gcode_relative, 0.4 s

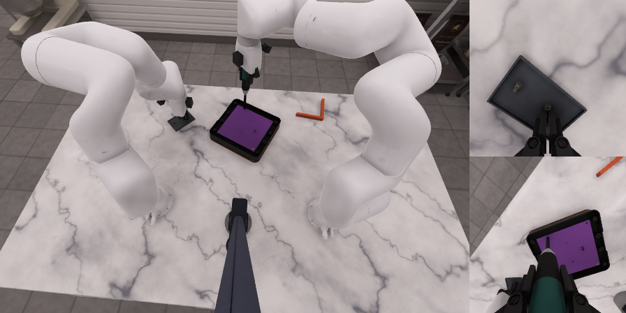R 528 9 235, 0 0 -100, -74 -67 0, 34. L 476 295 28, 0 0 -100, 100 -9 0, 3. Camera -98 5 787, 44 4 -90, 8 -100 0

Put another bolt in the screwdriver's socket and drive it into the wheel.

T1 G91 G1 X0.1 Y0.0 Z-3.4 A0.0 B0.0 C0.0 S0.0
T2 G91 G1 X0.0 Y0.0 Z0.0 A0.0 B0.0 C0.0 S0.0
